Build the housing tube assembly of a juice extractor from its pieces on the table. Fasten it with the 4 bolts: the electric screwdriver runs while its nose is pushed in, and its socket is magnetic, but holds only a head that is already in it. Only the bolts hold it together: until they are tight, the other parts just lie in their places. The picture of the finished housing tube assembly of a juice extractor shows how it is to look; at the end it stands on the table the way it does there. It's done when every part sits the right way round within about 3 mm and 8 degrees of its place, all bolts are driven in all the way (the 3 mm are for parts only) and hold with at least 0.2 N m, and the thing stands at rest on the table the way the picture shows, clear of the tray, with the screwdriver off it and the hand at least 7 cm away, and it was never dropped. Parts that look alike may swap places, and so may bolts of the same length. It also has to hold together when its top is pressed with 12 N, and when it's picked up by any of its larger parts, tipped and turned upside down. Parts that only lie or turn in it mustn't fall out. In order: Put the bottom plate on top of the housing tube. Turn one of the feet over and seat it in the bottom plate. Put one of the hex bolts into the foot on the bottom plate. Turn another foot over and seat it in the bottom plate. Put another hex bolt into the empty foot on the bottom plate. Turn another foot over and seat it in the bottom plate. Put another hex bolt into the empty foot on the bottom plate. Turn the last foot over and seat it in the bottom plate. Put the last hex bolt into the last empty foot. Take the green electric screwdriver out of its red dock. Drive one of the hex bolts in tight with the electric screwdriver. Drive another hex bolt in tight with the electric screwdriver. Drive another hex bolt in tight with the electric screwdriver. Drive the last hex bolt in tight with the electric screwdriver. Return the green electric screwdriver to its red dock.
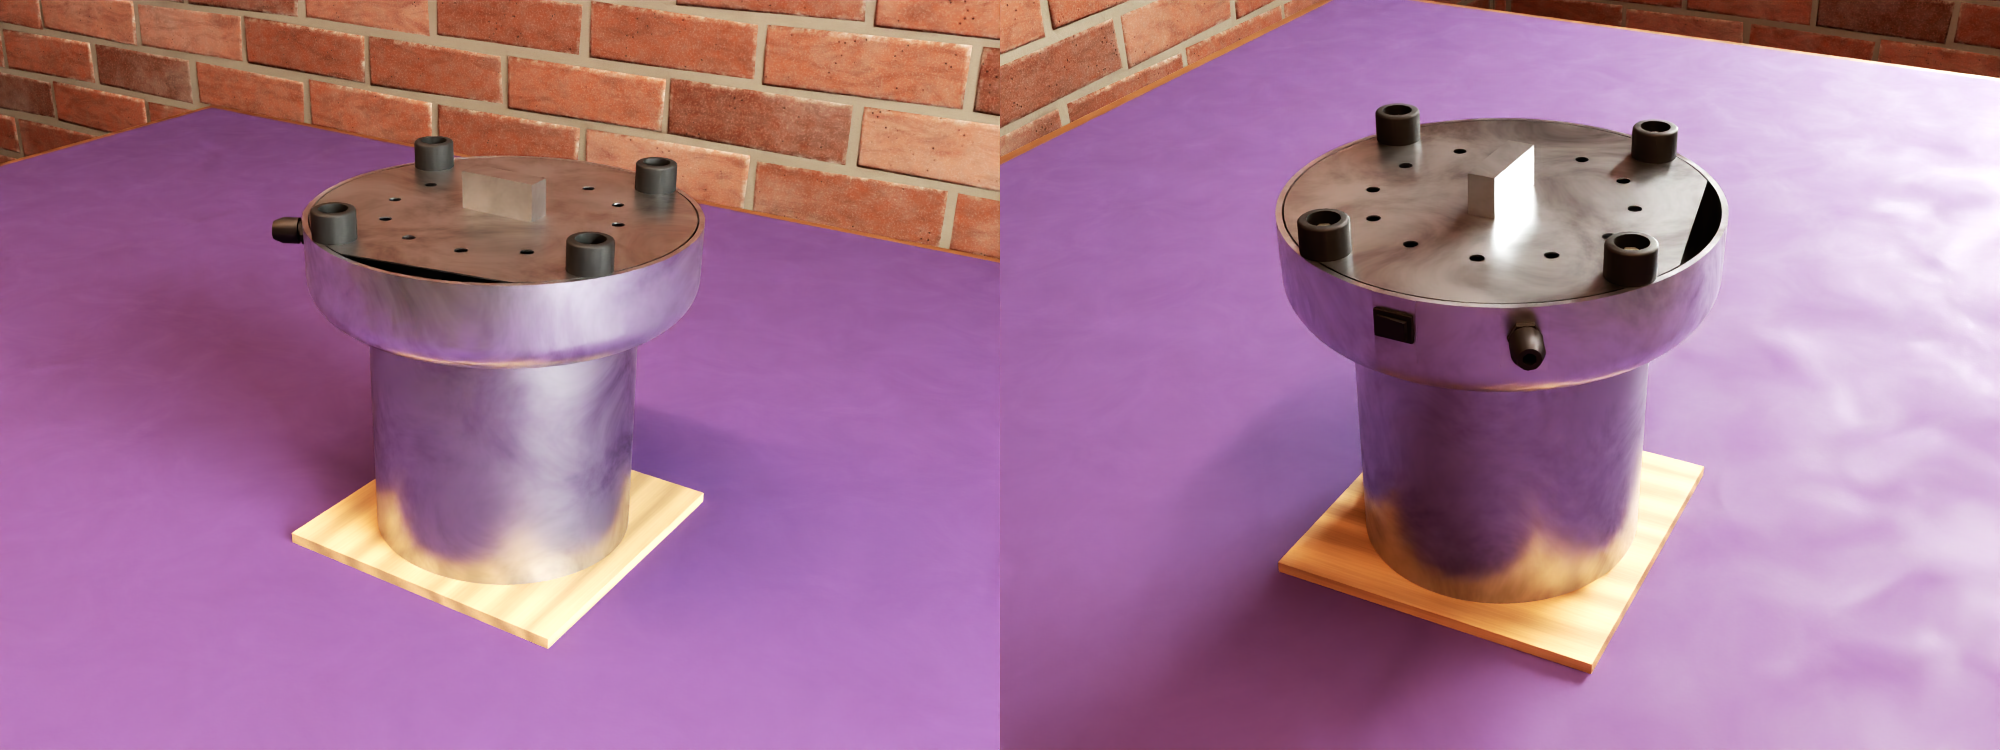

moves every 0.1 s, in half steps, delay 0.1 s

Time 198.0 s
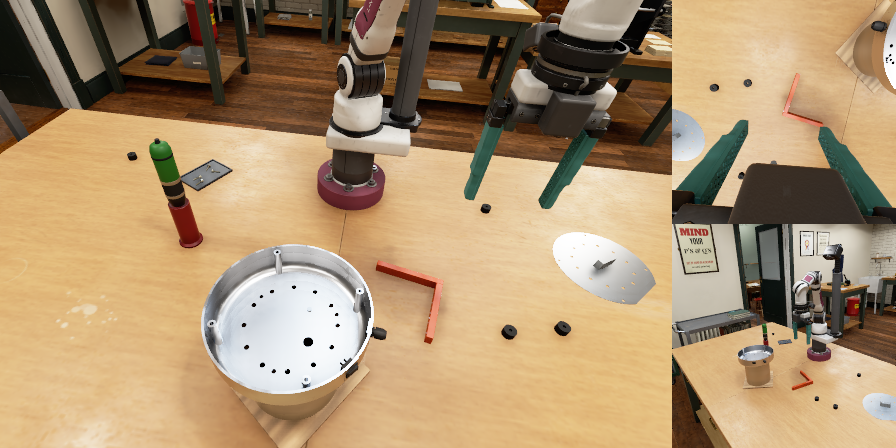C543 R558568336502600506402501519080

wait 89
R502502501
R509506503500504500500
R520512510500506500495
R537522516501512498500
R554534522503516499489
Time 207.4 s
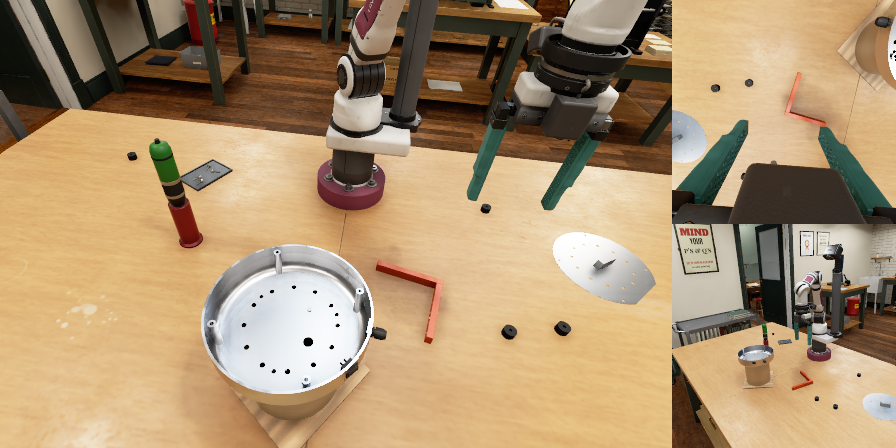C543 R561570337503600506402501522079

R569544528503522499500
R577548533503524499495
R582550533501526496500
R584552533501526496494
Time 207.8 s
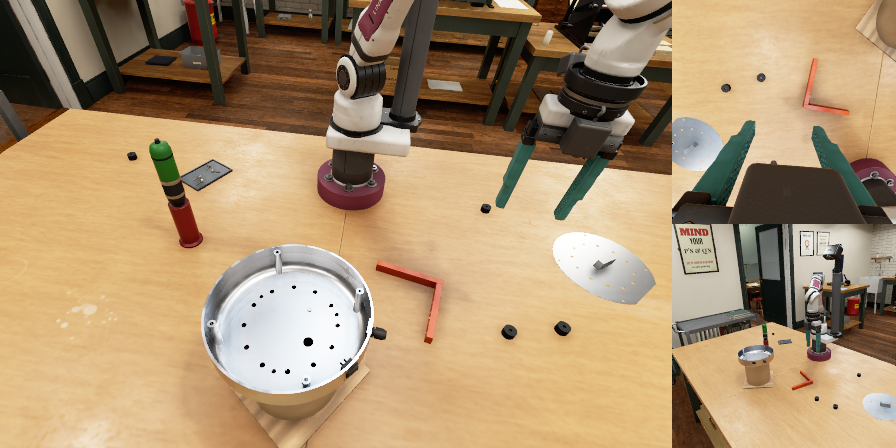C543 R573578342503600507406501535064

R584554533501526496500
R584552533503526497495
R582552533504526495500
R584552533502526494494
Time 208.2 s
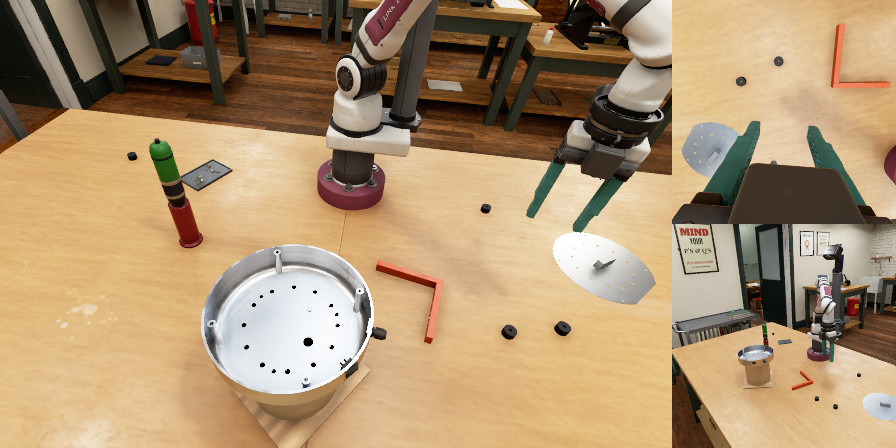C543 R590589348505600508414501552053

R584552533501526496500
R586552534501526496496
R588552533502526494500
R590554534502526494497
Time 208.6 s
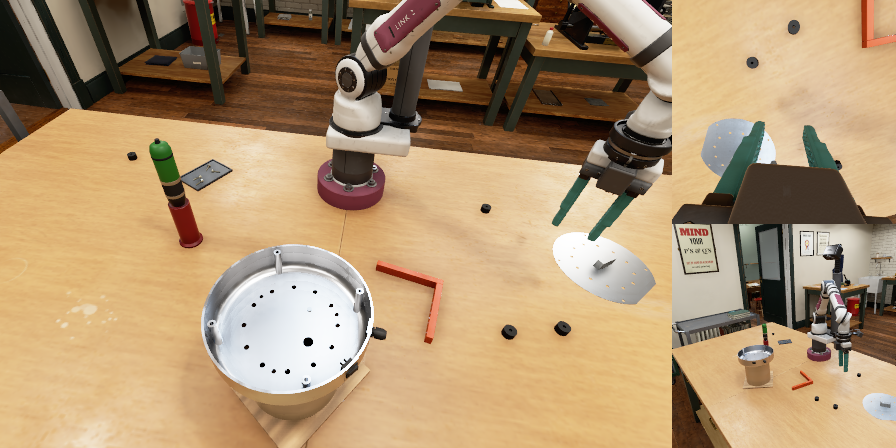C543 R606600355508599508426501567043

R587554535501526496500
R587552535501526496500
R586550532502526494500
R584550531502526494500
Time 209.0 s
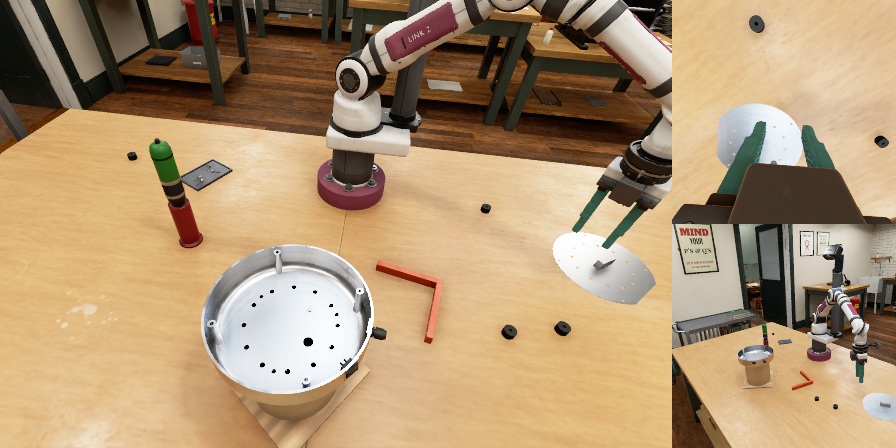C543 R624611362510599508439500579040

R582552533502526494500
R580550532502526494500
R571546527501522496500
R559538520500518496500
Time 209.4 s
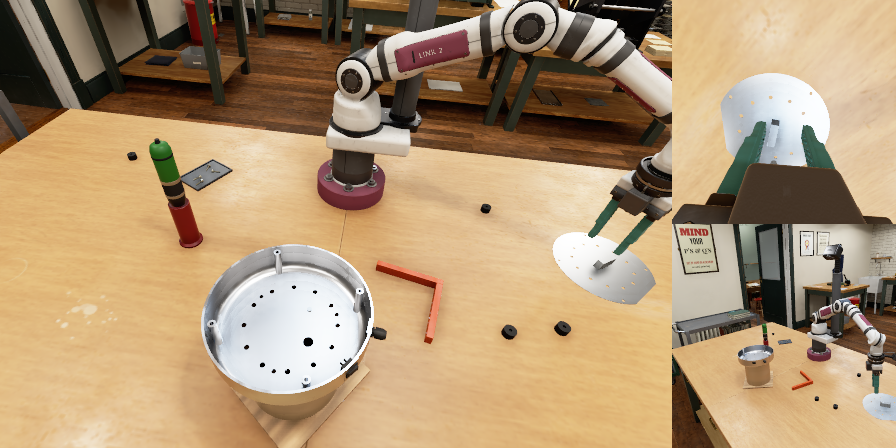C543 R640621369513599507455500589040

R542526513500512496500
R527514508500508496500
hold
hold
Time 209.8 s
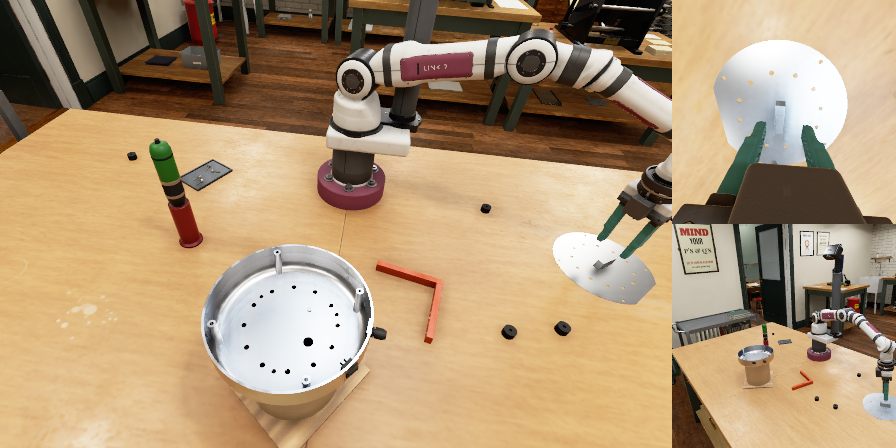C543 R649627372515599506464500593040

hold
hold
hold
hold
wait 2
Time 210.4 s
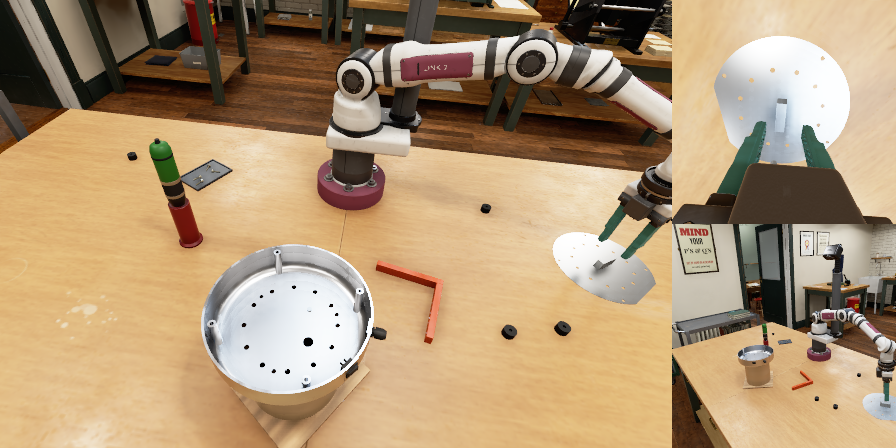C543 R649627372516599506464500593040

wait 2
R500502500502500501503
R502506501
R503512499500500500494
R503520497
R503528497500500500487
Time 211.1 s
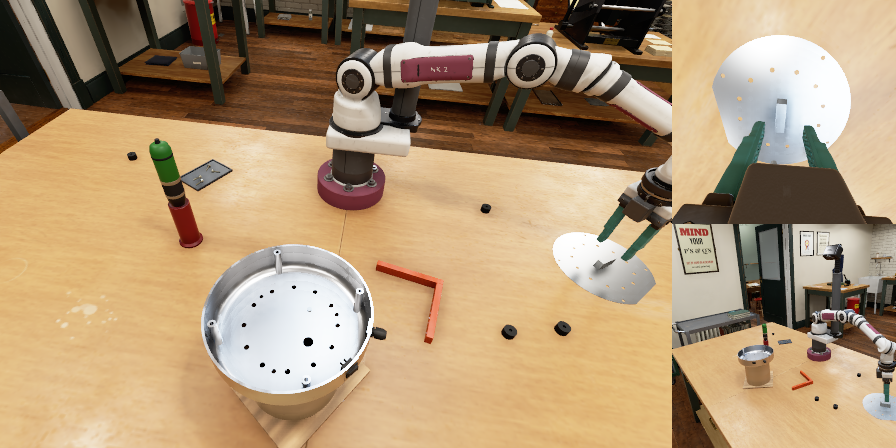C543 R650629372516599506464500593043

R505532498
R505534498
R503528497
R501524498
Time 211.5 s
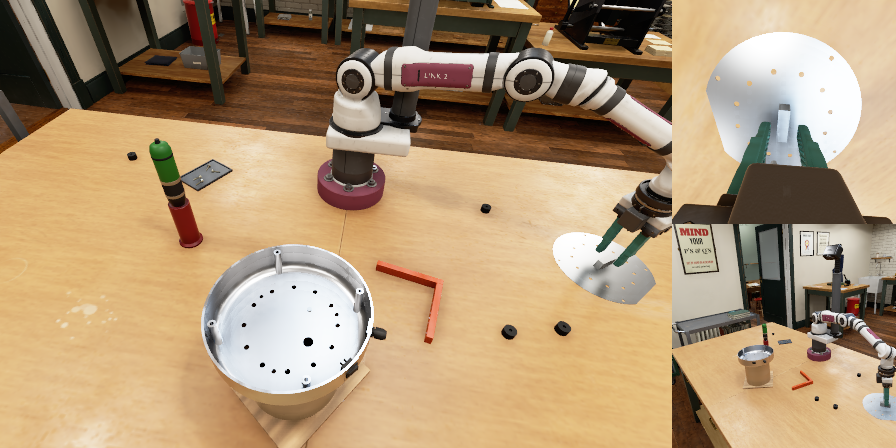C543 R650635371516599506464500593030

R500516500
R500510500
hold
R500502500
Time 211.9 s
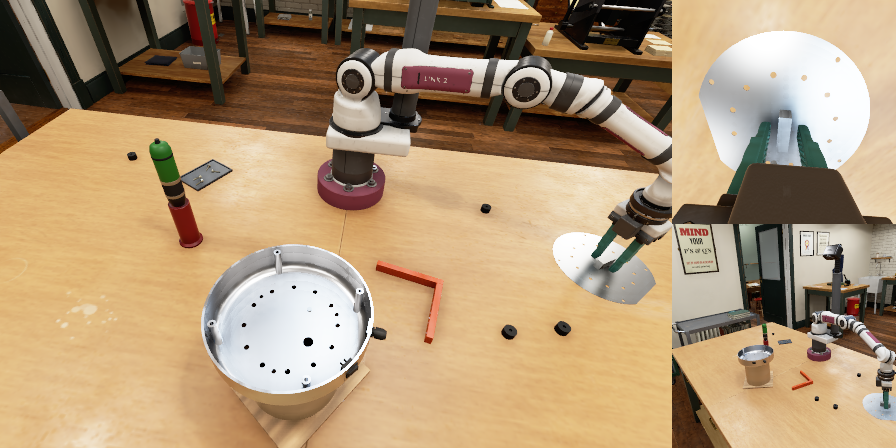C543 R650638371516599506464500593030

hold
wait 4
R500500500500500500470
hold
hold
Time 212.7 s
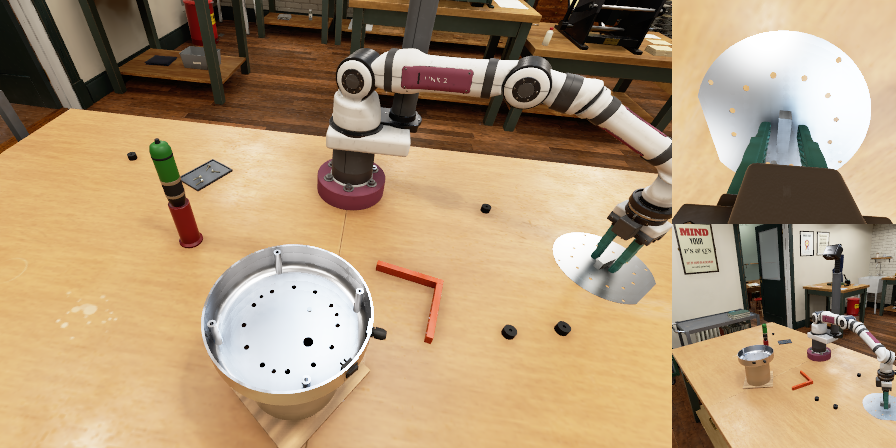C543 R650639371516599506464500593030

hold
hold
hold
hold
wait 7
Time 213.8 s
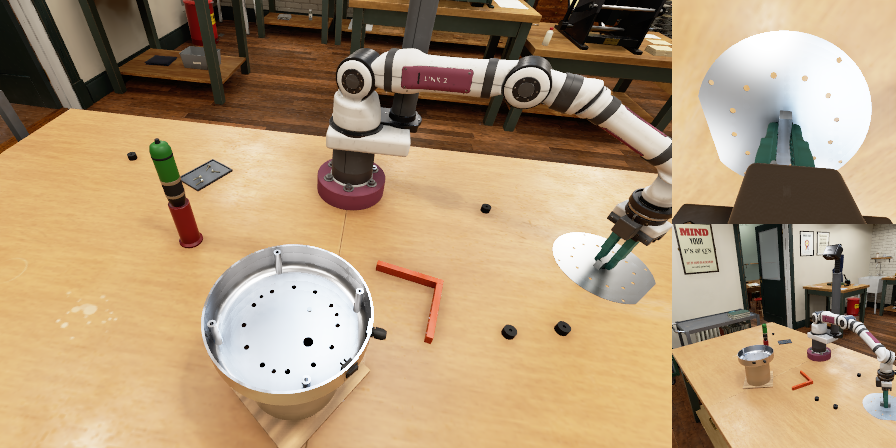C543 R650639371516599506464500593012

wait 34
R500500500
hold
R500498500
R500492500
R496484499
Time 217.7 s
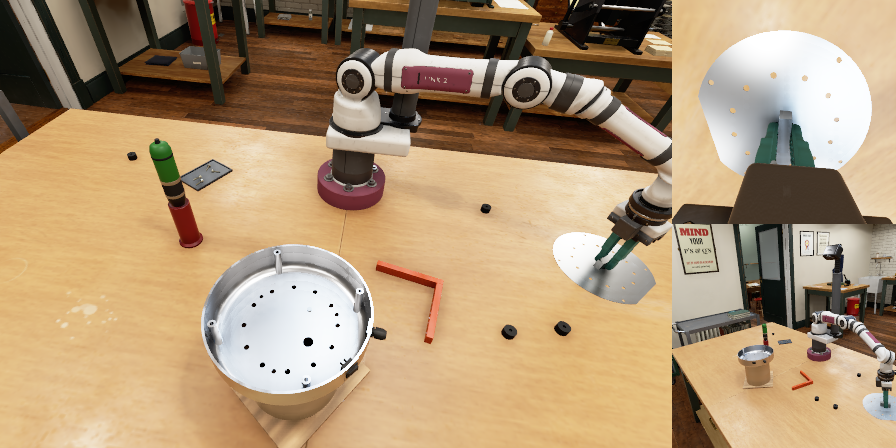C543 R650639371516599506464500593012

R489472496500496500500
R475464493500490500500
R457458488500482500500
R438458483500474500500
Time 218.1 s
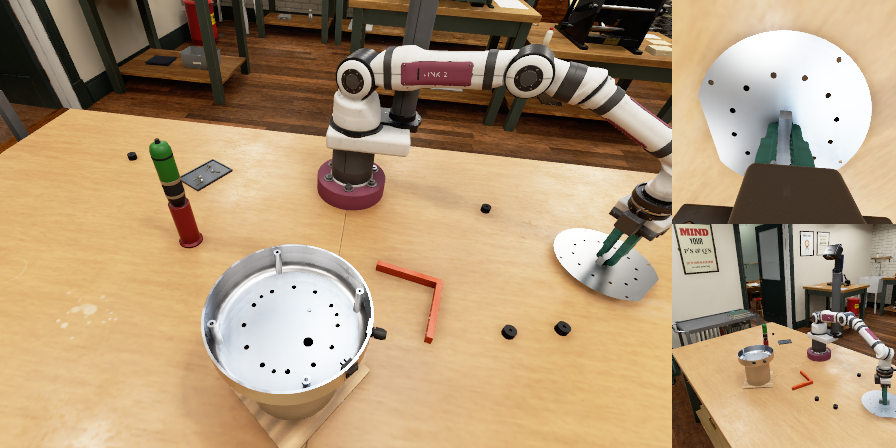C543 R648634370516598507461500592012

R420460481499468502500
R410460479501462503500
R404460477501460503500
R402460476501460503500
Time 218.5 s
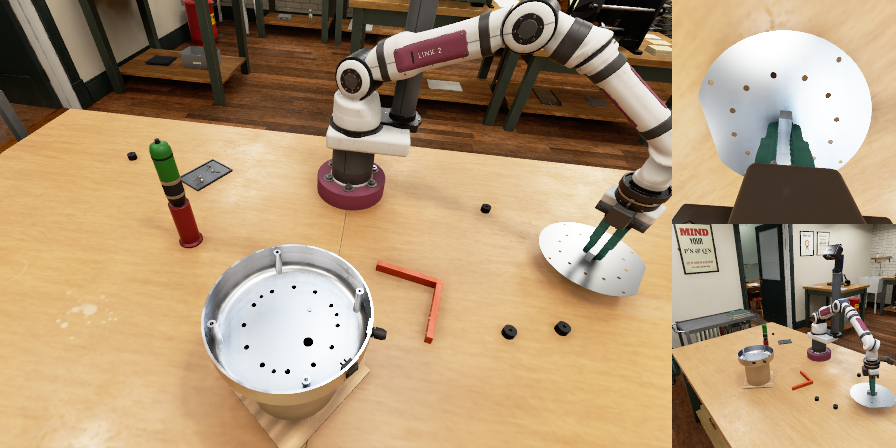C543 R634626367515598509442501582012

R401462478500460504500
R401462478500460504500
R400462476501462503500
R399462473501462503500
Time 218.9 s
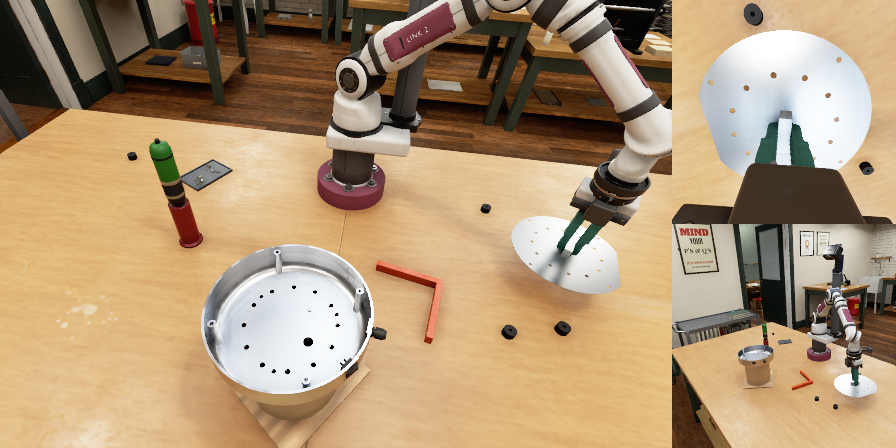C543 R614618362511598513422501562012

R399462473501460503500
R401464474499460502500
R401464474499460502500
R401464474499460504500
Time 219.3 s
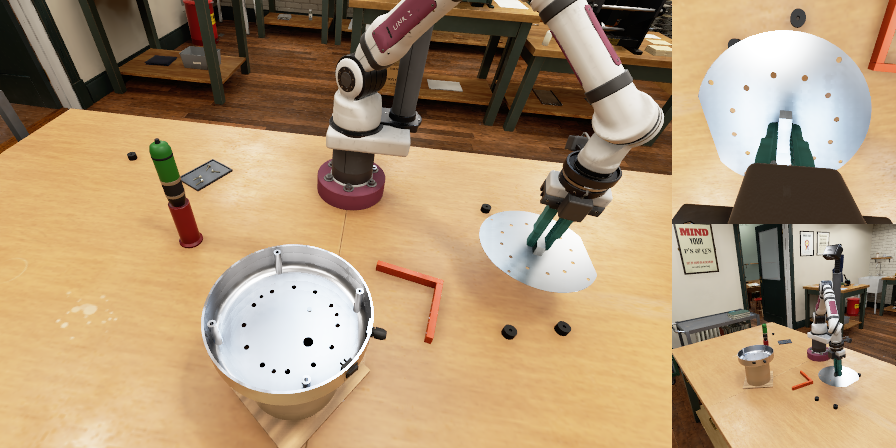C543 R594611358508598516408502538012

R401462474500460504500
R401460474501460503500
R403460474501460503500
R403460474499460502500
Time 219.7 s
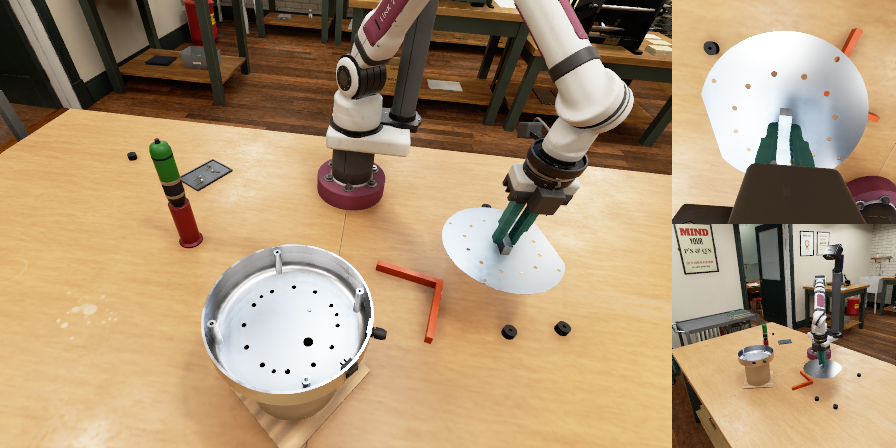C543 R572602352503599517400501507012

R401458474499460502500
R401458474501460503500
R401462474500460504500
R403464474499462504500
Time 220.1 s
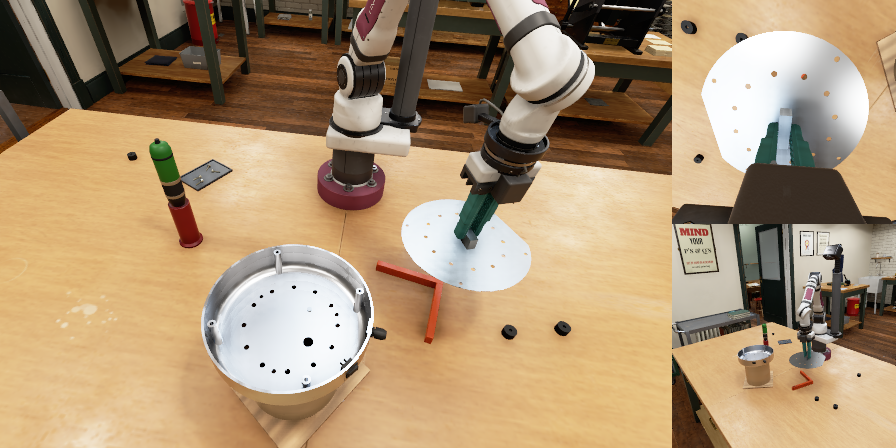C543 R552594348498599517402501478012

R403464473499460502500
R402468472499460502500
R402474472499460502500
R408482472499462502500
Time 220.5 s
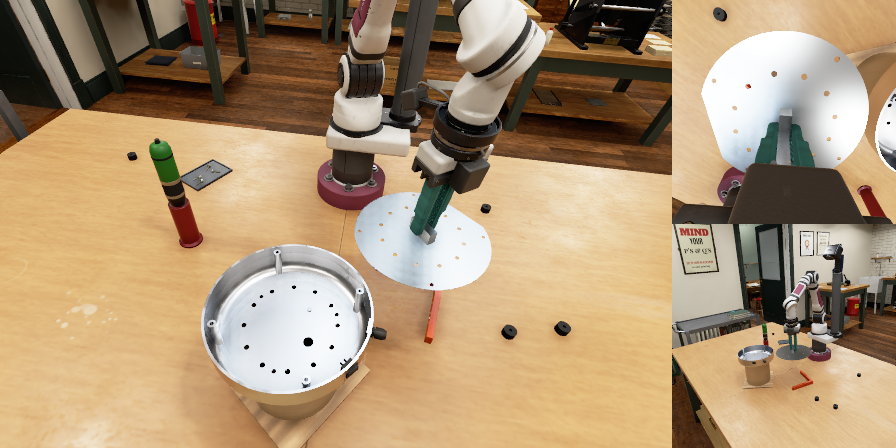C543 R534588343494599515411501455012

R417488476501466503500
R432492481500474504500
R455494488499482504500
R475496493499488502500
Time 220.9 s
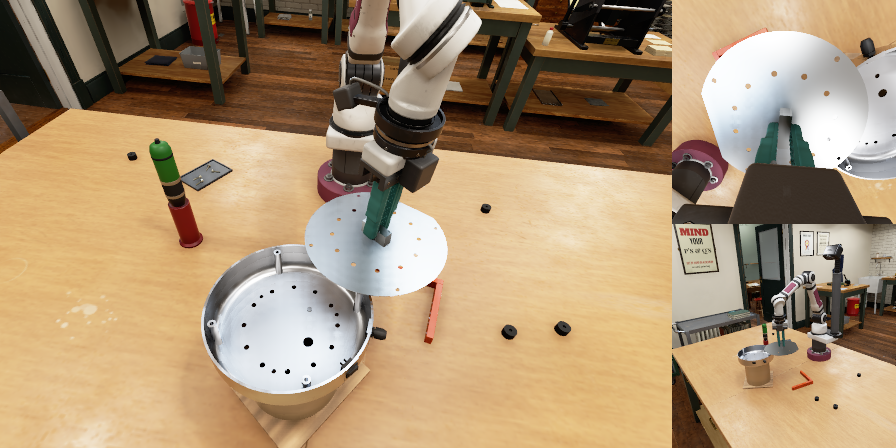C543 R517585339490599513423501436012

R489498496
hold
hold
hold
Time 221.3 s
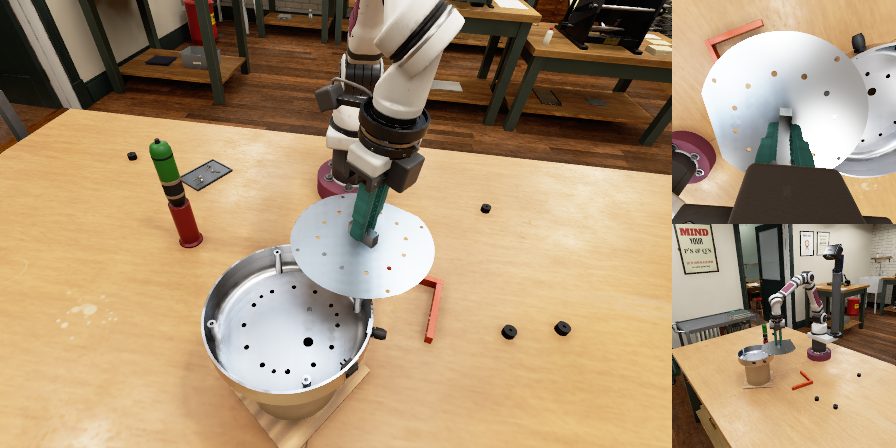C543 R514585338488599513427500432012

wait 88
R497498497
R492498493
R483500483
R472500472
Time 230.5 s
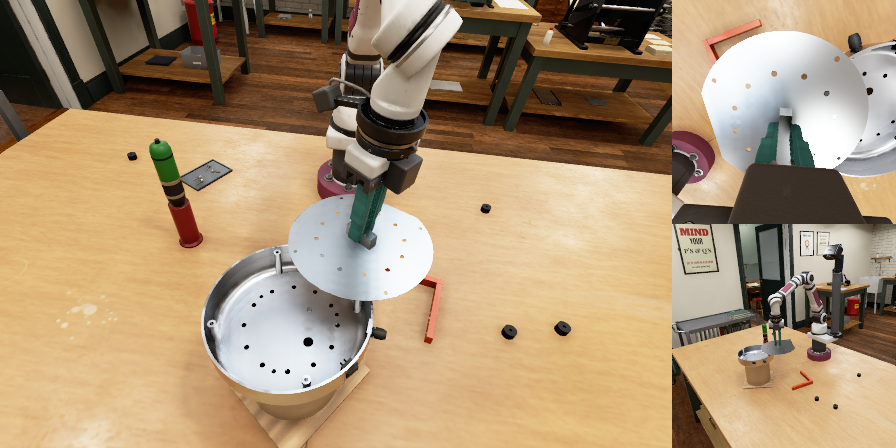C543 R512585336489599513427500432012

R462498460
R454498453
R447500446497500501500
R446500444
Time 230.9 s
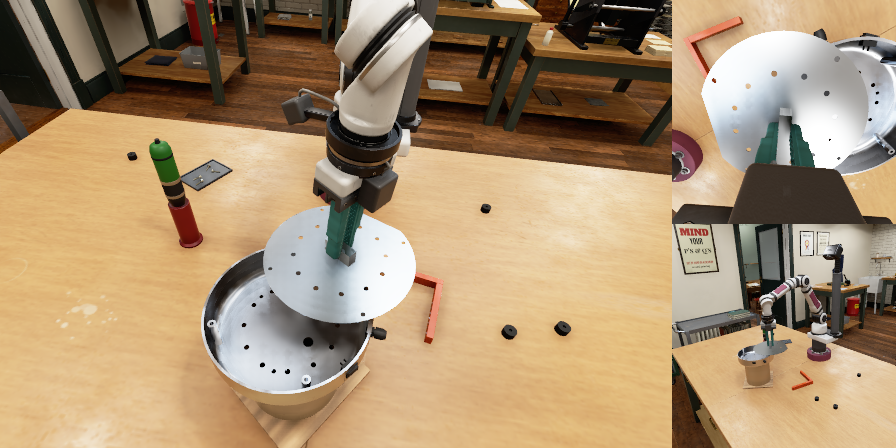C543 R505585329489599513427501432012

R448502444
R450504450
R458508457
R468510467
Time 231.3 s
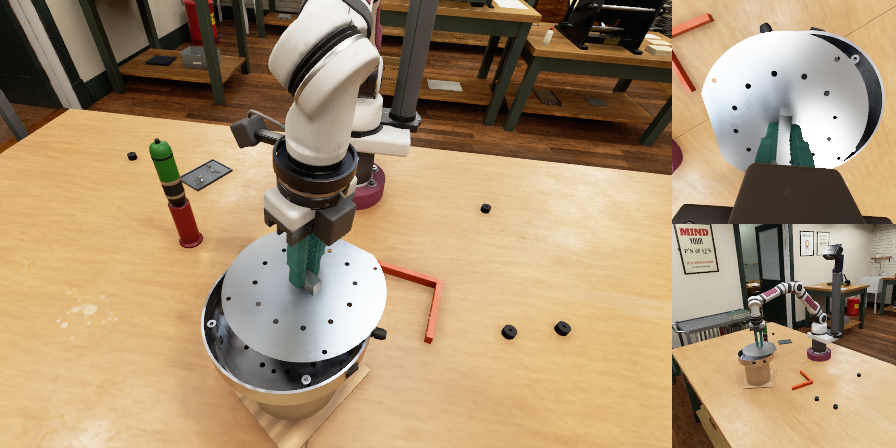C543 R495586318489599513427501432012

R478512479
R489514489
R497514497
R500508500
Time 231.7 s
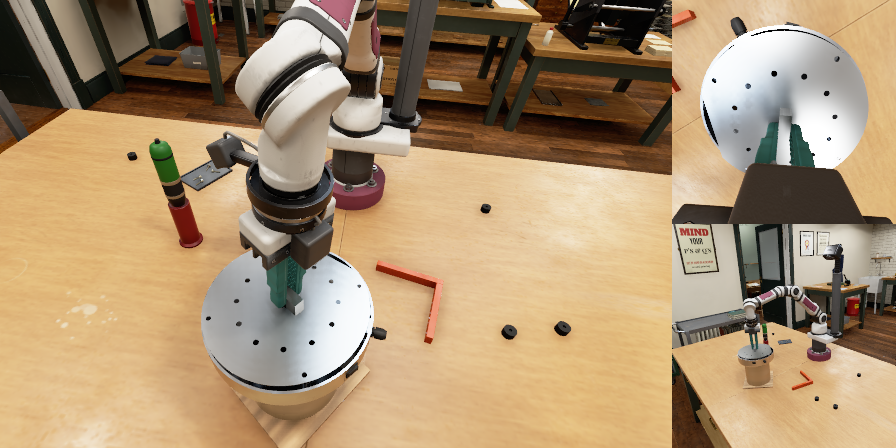C543 R491589314488599512427500432012

R502504501
hold
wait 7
R501500498
hold
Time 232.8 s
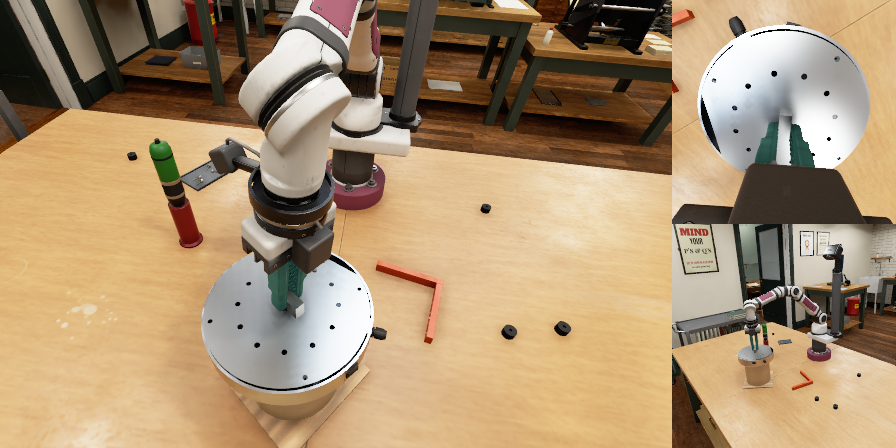C543 R491590314488599512427500432012

R501502498
R500502500
R500504500
hold
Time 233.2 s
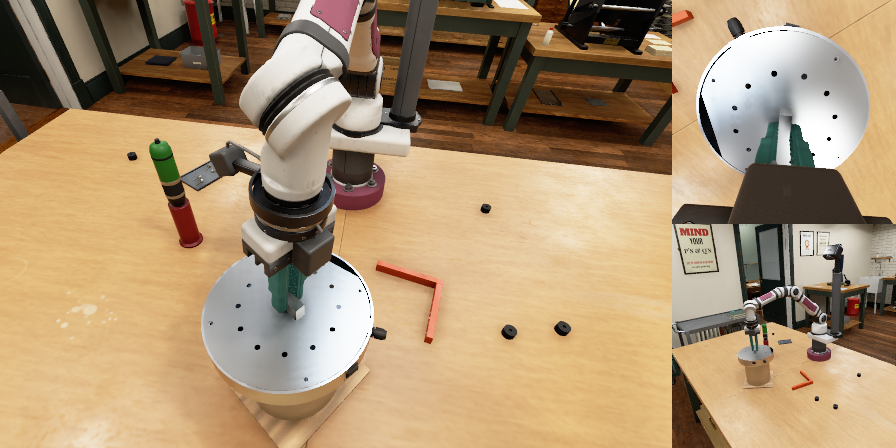C543 R491591314488599512427500432012

hold
hold
hold
hold
hold
hold
R501502503
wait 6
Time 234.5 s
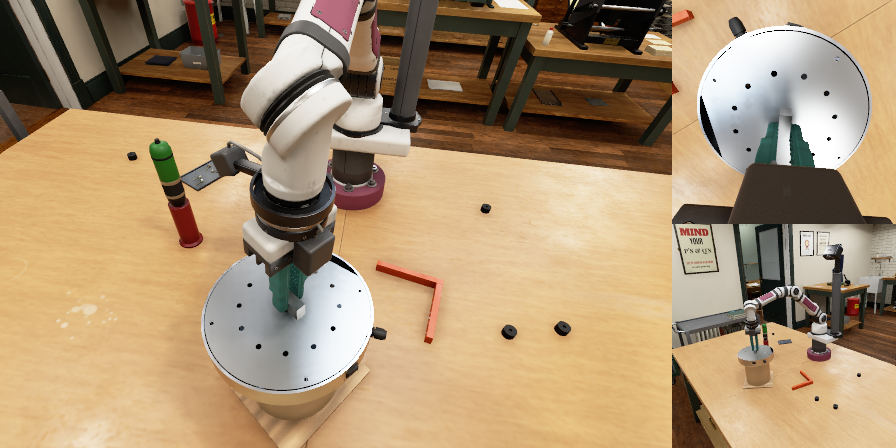C543 R491591314488599512427500432012

hold
hold
R500500500
R500498500
R500500500500500500520
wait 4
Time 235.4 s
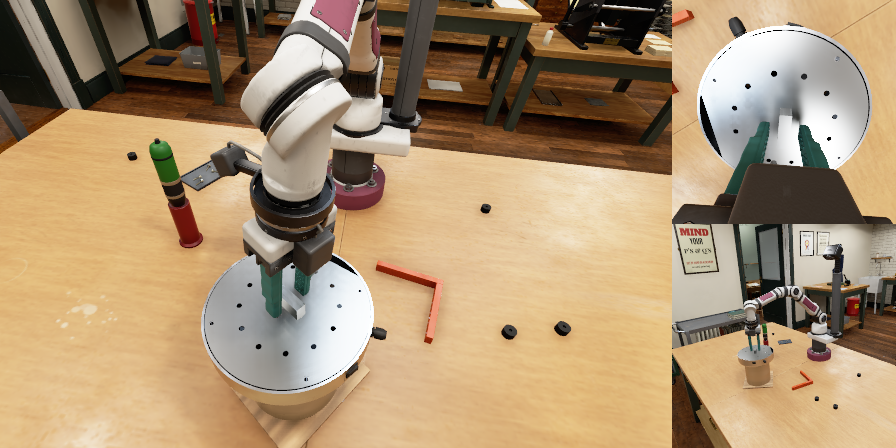C543 R491591314488599512427500432032

hold
R500496500
R500492500
R500488500
R500482500
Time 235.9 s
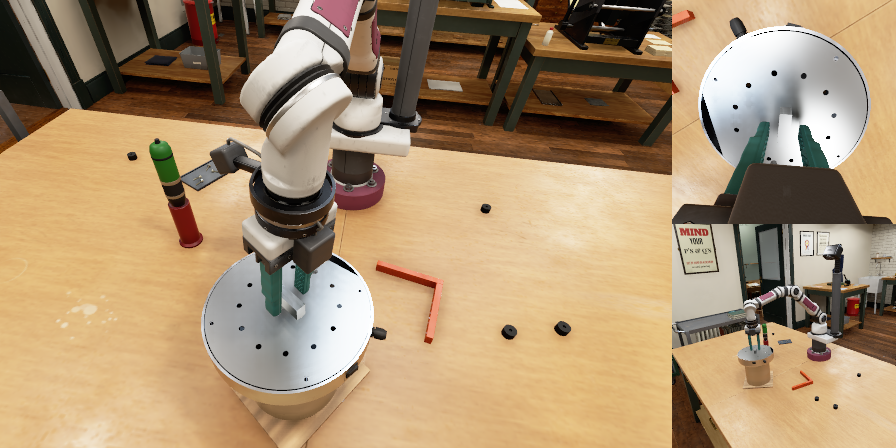C543 R491590314489599512427500432032

R500476500
R500474500
R500478500
R500484500
